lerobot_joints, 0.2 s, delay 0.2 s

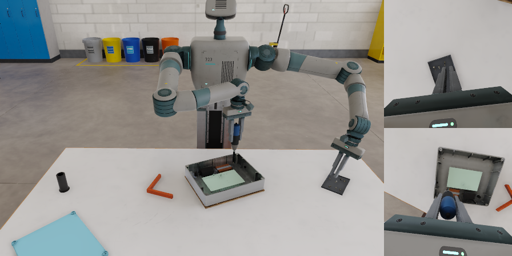R joints 79 5 -89 121 -100 96 92, 381 72 211, 0 0 -100, 40 -92 0, 37. L joints 44 82 -71 96 96 -56 -40, 468 545 66, 9 -26 -96, -74 -66 11, 10. Torso joints 772. Base. Camera 1604 -110 896, -89 -2 -46, -2 100 -1
{"right_j1.pos": 78.8, "right_j2.pos": 5.3, "right_j3.pos": -89.3, "right_j4.pos": 121.4, "right_j5.pos": -100.1, "right_j6.pos": 95.6, "right_j7.pos": 92.0, "right_grip.pos": 29, "left_j1.pos": 44.0, "left_j2.pos": 81.7, "left_j3.pos": -71.2, "left_j4.pos": 96.1, "left_j5.pos": 96.1, "left_j6.pos": -55.7, "left_j7.pos": -40.0, "left_grip.pos": 8, "t1.pos": 772.5, "forward.pos": 0.0, "left.pos": 0.0, "turn_left.pos": 0.0}

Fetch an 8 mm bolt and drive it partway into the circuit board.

{"right_j1.pos": 77.6, "right_j2.pos": 5.4, "right_j3.pos": -90.6, "right_j4.pos": 121.1, "right_j5.pos": -102.0, "right_j6.pos": 95.0, "right_j7.pos": 91.7, "right_grip.pos": 0, "left_j1.pos": 41.9, "left_j2.pos": 82.0, "left_j3.pos": -72.2, "left_j4.pos": 95.9, "left_j5.pos": 90.6, "left_j6.pos": -52.9, "left_j7.pos": -50.7, "left_grip.pos": 8, "t1.pos": 772.6, "forward.pos": 0.0, "left.pos": 0.0, "turn_left.pos": 0.0}
